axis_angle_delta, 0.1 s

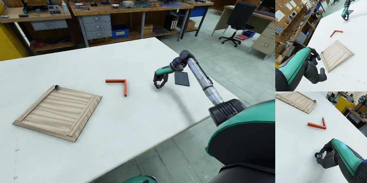R 520 -412 35, -16 12 -98, 75 65 -5, 2, tips 16 35 124, 17 59 125, 7 45 63, -10 43 56, -22 42 51. L 471 269 333, 0 0 -100, -71 71 0, 17, tips 17 -24 106, 17 -70 108, 7 -44 74, -10 -40 66, -22 -40 59. Base. Head -27 40. Camera 135 -39 523, 59 -35 -73, -45 -89 6

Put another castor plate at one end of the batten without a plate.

right position: 0.0 -0.1 0.0; rotation: 0.55 0.46 -0.70 10.7; gripper: 0.0; thumb: 0.1 0.8 -0.3; index: 0.1 -0.8 -0.3; middle: 0.0 0.0 0.0; ring: 0.0 0.0 0.0; little: 0.1 -0.1 0.0
left gripper: 1.7; thumb: 0.0 0.0 0.0; index: -0.1 0.0 0.0; middle: 0.0 0.0 -0.1; ring: 0.0 0.0 0.0; little: 0.0 0.0 0.0
base: 0.0 0.0 0.0
head: 0.1 0.0
